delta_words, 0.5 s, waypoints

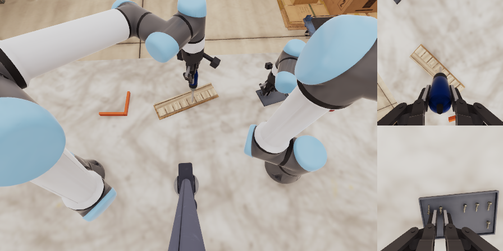R 393 811 549, 0 100 0, 98 0 22, 10. L 17 610 492, 3 100 0, -36 1 -93, 36. Camera 841, 0 91 41, 100 0 0

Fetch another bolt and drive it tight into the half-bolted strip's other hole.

R down 3 away 1 L right 0 close 10
